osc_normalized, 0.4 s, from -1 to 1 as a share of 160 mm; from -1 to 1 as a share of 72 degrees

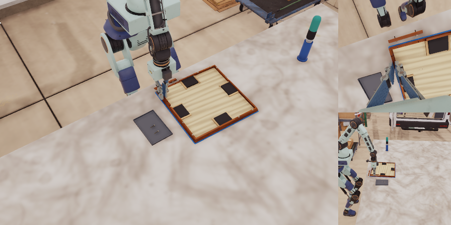R 400 -135 44, 0 0 -100, 5 100 0, 5. Base. Camera 1214 -636 1099, -53 34 -78, 56 83 -1

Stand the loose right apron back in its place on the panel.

[0.013, 0.007, -0.060, 0.000, 0.000, -0.007, 1.00, 0.000, 0.000, 0.000]
